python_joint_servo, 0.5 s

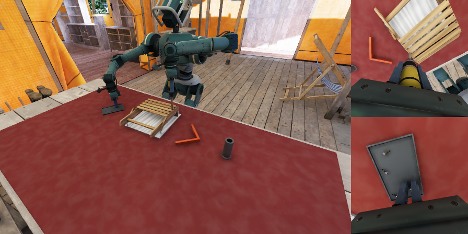R joints 67 35 -77 81 -108 86 74, 523 -199 15, 0 0 -100, -50 -87 0, 10. L joints 120 53 -113 107 -72 87 5, 435 244 224, 0 0 -100, -71 -70 0, 34. Torso joints 332. Base. Camera 1087 734 598, -67 -48 -57, -57 82 -2
right.servo_j([1.174, 0.617, -1.348, 1.411, -1.888, 1.507, 1.287])
right.gripper.move(0.010)
left.servo_j([2.102, 0.919, -1.969, 1.876, -1.264, 1.516, 0.090])
left.gripper.move(0.034)
torso.move(0.332)
base.move(0.000, 0.000, 0.000)

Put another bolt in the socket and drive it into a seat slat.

right.gripper.move(0.007)
left.servo_j([2.099, 0.919, -1.969, 1.875, -1.266, 1.515, 0.090])
left.gripper.move(0.000)
